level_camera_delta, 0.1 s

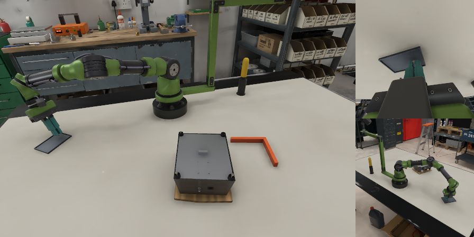R -519 474 637, 32 93 -19, 50 0 86, 6. Camera 505, -2 56 83, 100 4 0

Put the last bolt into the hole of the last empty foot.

R500500496500519500494
